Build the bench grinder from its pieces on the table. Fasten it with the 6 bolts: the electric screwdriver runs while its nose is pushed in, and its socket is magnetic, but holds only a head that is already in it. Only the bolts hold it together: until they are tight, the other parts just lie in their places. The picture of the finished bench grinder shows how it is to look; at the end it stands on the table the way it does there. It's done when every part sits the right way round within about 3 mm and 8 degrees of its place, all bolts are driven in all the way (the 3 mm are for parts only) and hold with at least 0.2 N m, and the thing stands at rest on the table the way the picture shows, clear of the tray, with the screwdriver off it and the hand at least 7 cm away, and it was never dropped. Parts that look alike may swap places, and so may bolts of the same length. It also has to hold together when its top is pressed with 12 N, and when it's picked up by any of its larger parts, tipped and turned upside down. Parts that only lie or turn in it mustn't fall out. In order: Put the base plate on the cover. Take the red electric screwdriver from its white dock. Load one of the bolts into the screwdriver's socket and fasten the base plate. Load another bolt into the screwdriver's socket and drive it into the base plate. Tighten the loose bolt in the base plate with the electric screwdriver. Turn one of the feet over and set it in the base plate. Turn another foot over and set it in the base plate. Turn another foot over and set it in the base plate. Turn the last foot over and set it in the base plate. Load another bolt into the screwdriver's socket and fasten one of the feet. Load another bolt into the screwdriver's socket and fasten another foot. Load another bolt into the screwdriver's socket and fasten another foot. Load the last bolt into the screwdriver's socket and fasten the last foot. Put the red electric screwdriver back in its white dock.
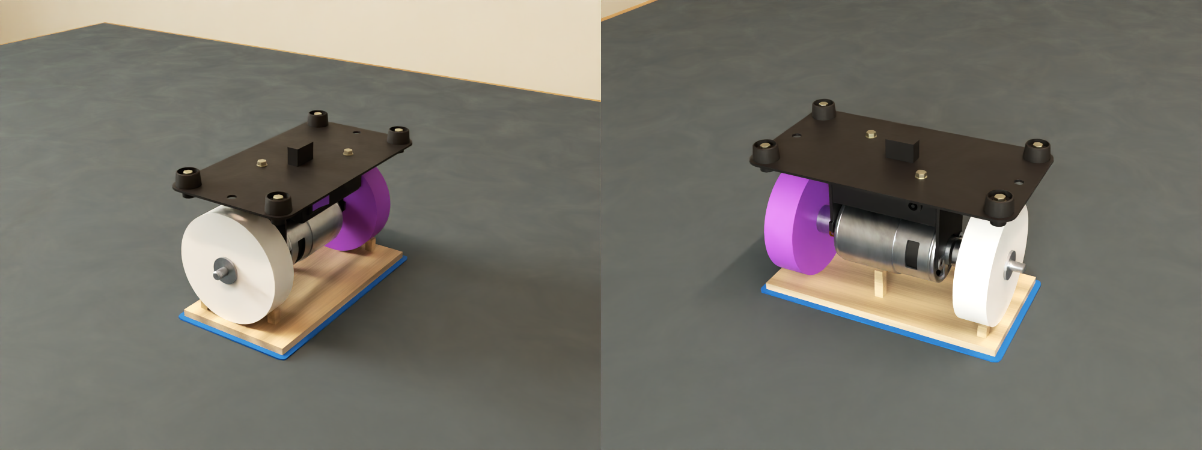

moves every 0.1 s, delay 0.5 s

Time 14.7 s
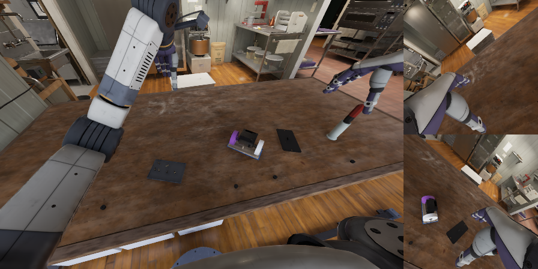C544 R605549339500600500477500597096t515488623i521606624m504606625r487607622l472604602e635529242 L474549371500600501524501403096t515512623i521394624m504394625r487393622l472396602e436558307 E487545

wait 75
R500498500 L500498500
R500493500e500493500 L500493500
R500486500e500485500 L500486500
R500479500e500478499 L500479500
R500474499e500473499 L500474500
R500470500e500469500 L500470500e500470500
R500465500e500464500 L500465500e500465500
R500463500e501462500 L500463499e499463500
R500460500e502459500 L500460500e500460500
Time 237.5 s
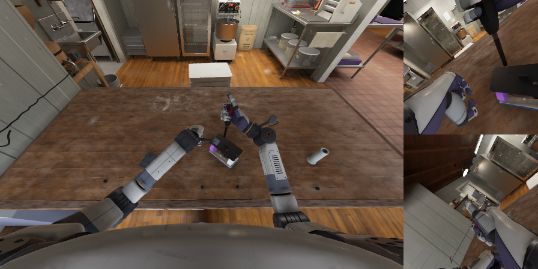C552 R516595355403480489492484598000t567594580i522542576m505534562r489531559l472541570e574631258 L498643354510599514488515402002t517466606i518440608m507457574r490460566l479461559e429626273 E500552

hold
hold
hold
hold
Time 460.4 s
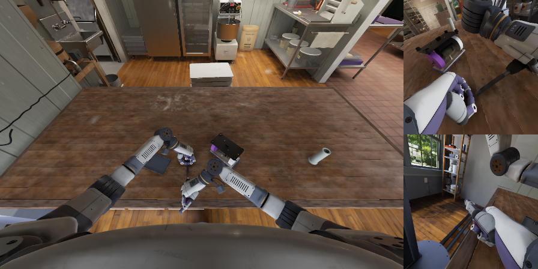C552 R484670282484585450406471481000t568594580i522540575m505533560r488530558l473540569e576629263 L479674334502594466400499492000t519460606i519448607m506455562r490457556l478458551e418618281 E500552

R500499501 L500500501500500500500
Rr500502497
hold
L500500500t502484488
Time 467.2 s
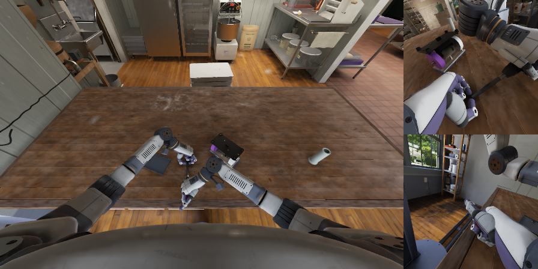C552 R484671284484585451406471481000t568594580i522540574m505533560r488530557l473540569e575628264 L479674334502594466400499492003t518467606i518440607m507457574r490459566l478460558e418618281 E500552

R501491485 L499493503t500501501
R501493488 L500492503t500499500
R501495492 L500495502i500501500
hold
hold
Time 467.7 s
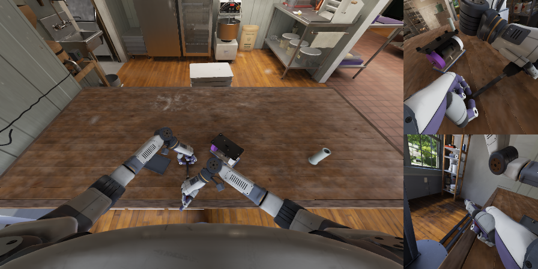C552 R484670282484585450406471481000t568594580i522540574m505533560r488530557l473540569e576629262 L479674334502594466400499492004t518467606i518439608m507457574r490459566l479461559e418618281 E500552

hold
hold
hold
hold
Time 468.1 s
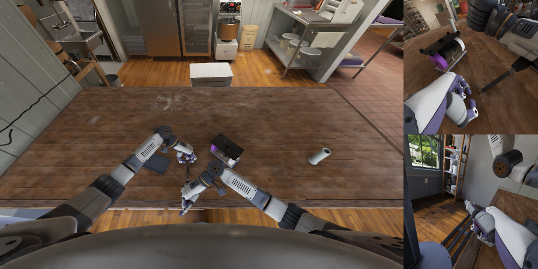C552 R485668278484585450406471481000t568594580i522540574m505533560r488530557l473540569e578629260 L479672336502594466400499492004t518467607i518439608m507457574r490460566l479461559e417617282 E500552

hold
hold
R500500500501500500500
hold
hold
R500499500
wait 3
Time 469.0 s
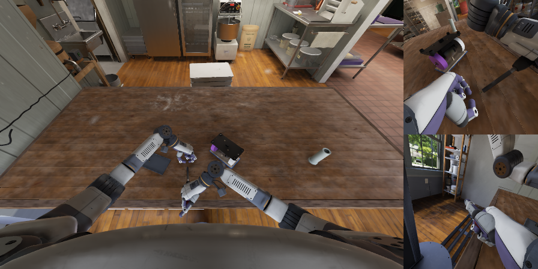C552 R485668278484585450406471481000t568594580i522540574m505533560r488530557l473540569e578629260 L479672335502594466400499492004t518467606i518439608m507457574r490460566l479461559e417617282 E500552

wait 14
R500499498
R501497495
R502491492499502500500
R503482491497504499500
R502471496494508498500
R502462502490512498500
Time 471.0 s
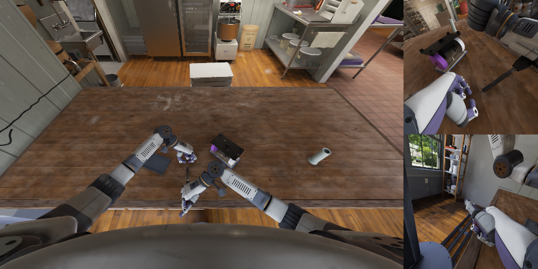C552 R485668278484585450406471481000t568594580i522540574m505533560r488530557l473540569e578629260 L479672335502594466400499492004t518467606i518439608m507457574r490460566l479461559e417617282 E500552

R501455509487515498500e507499495
R502453514486516499500
R502452518486516500500
R504452522485517501500
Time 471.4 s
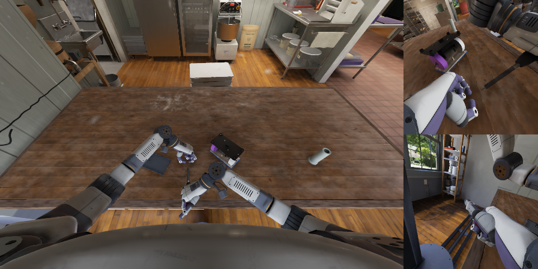C552 R485664276483584449406471484000t568594580i522540574m505533560r488530557l473540569e580629258 L479672335502594466400499492004t518467606i518439608m507457574r490460566l479461559e417617282 E500552

R505454524485517502500
R507456526485517503500
R509459527486517503500 L501499500
R511461529486516504500 L501498500500499500500
